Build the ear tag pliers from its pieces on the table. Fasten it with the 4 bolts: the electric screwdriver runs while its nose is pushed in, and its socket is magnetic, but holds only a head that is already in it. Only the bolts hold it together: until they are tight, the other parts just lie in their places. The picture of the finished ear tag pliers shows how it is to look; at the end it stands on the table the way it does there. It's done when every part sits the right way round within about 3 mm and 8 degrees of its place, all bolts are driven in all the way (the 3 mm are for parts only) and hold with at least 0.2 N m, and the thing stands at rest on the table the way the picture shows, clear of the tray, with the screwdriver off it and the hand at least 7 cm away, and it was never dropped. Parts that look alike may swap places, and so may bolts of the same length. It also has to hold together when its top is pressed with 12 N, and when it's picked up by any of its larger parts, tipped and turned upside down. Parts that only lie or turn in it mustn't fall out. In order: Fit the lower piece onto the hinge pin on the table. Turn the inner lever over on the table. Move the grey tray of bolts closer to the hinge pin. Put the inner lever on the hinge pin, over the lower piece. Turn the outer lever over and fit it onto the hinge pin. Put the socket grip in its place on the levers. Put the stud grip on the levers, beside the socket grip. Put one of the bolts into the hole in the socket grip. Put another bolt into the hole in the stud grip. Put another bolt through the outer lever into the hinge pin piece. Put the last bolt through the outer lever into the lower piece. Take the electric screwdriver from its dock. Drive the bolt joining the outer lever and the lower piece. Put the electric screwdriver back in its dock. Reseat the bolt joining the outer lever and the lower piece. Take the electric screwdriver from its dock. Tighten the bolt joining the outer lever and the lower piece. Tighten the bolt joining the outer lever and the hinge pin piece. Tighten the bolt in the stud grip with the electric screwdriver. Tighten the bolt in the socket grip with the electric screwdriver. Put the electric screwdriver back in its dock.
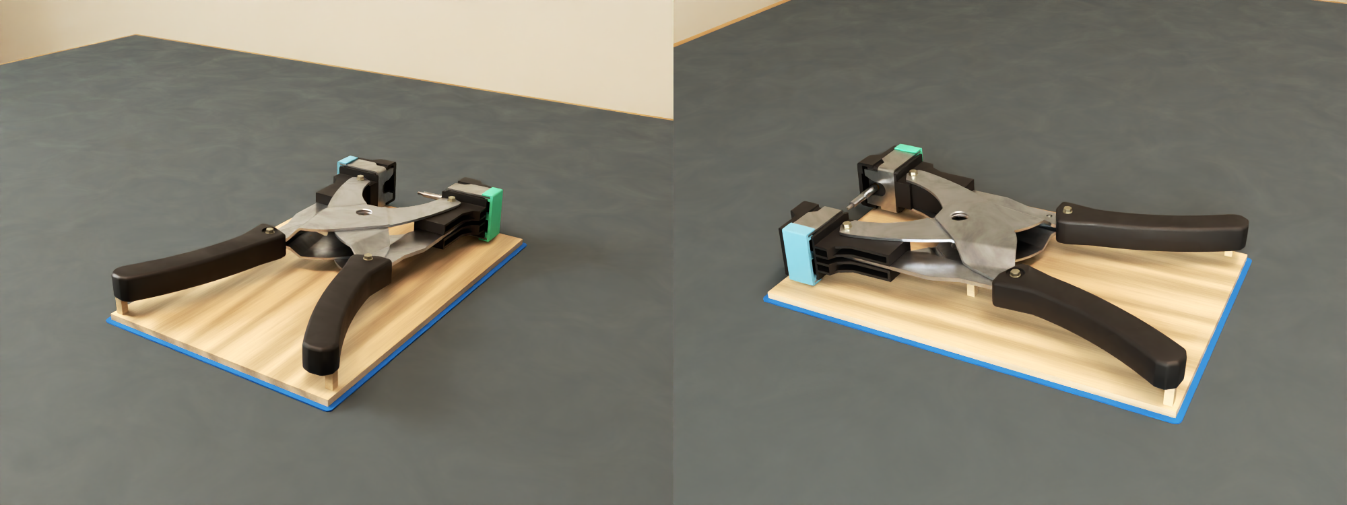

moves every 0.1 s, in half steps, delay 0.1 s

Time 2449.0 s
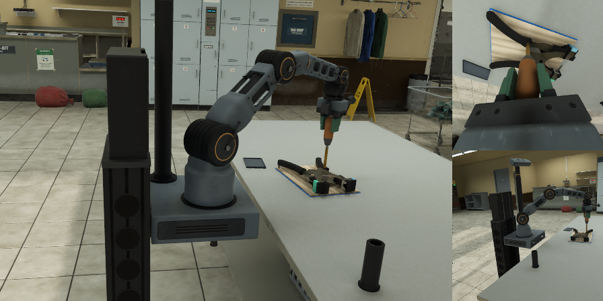C517 R602596644500600501570501429034e542535585

hold
R500514500
hold
hold
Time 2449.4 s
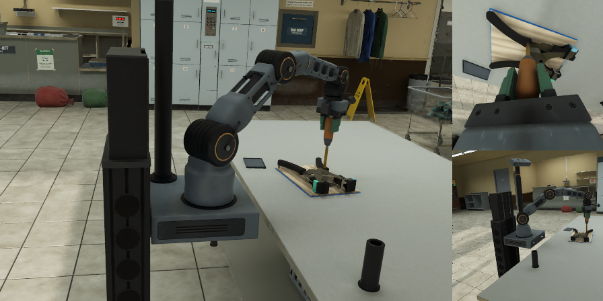C517 R602596644500600501570501429034e542535585

hold
hold
hold
hold
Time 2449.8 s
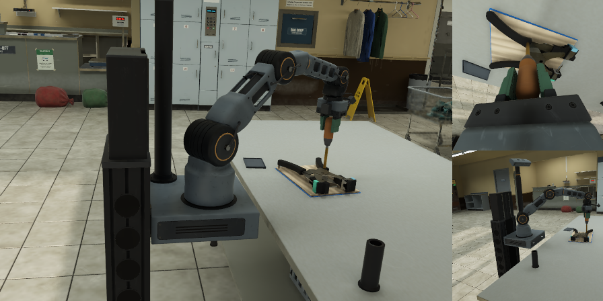C517 R602596644500600501570501429034e542535585

hold
hold
hold
hold
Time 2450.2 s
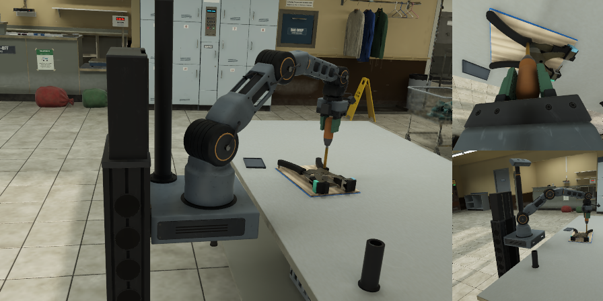C517 R602596644501600501570501429034e542535585

hold
hold
hold
hold
